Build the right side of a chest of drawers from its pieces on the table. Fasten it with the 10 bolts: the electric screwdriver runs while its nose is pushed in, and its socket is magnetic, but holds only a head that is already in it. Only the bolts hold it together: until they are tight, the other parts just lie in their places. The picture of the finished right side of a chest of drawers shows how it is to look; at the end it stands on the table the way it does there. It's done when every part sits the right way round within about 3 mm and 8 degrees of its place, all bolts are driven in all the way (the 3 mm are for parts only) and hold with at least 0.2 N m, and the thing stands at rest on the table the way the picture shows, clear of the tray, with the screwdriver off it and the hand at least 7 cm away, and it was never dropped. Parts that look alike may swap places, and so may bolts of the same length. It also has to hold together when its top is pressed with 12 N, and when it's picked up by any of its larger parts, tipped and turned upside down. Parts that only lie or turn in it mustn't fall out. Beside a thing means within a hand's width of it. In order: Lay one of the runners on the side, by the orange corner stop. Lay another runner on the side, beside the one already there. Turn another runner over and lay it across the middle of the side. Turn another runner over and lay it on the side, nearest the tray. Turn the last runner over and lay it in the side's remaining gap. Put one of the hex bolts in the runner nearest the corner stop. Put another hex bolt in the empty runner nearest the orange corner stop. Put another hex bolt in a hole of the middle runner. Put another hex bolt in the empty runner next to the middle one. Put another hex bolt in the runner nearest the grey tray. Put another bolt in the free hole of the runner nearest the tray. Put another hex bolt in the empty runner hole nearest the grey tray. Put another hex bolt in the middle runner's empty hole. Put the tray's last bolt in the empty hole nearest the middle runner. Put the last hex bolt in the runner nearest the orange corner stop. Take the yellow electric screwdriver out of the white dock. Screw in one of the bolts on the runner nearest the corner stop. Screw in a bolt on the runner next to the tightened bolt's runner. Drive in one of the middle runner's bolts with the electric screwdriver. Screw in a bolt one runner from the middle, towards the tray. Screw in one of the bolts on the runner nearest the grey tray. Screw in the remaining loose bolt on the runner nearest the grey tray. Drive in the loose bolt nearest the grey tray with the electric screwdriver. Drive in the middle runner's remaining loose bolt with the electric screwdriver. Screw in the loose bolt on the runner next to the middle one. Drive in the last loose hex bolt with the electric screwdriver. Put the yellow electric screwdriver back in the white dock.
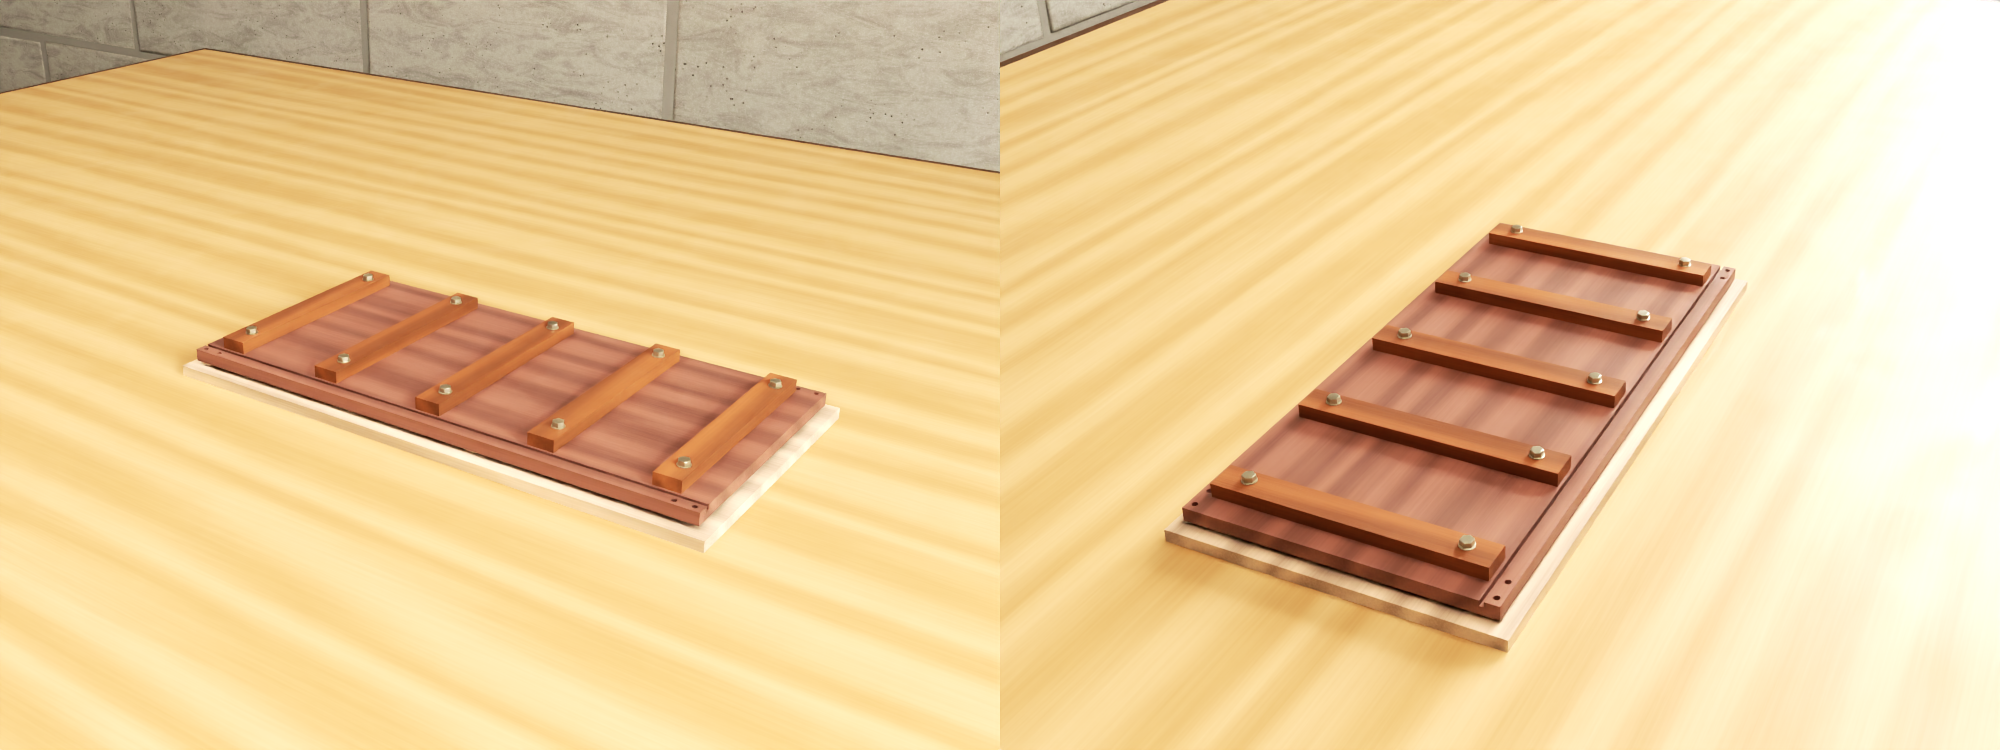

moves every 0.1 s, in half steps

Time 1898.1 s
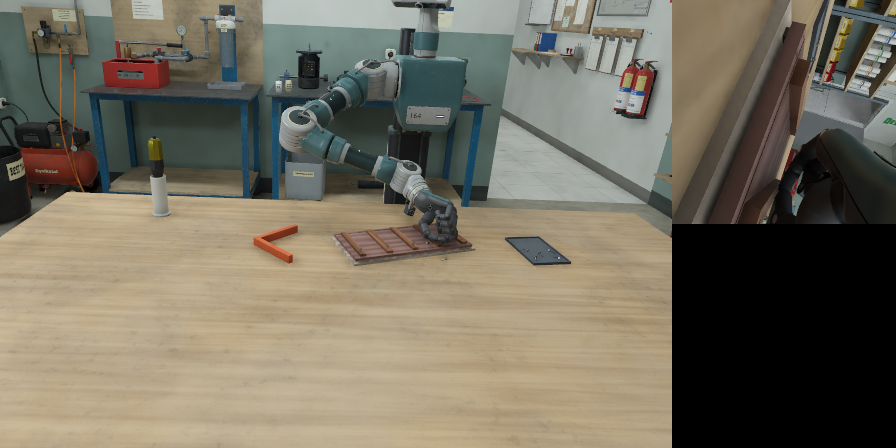C522 R565622530480546413597500477000t518540606i519551608m507543572r490541564l478539558e476572597

hold
hold
hold
hold
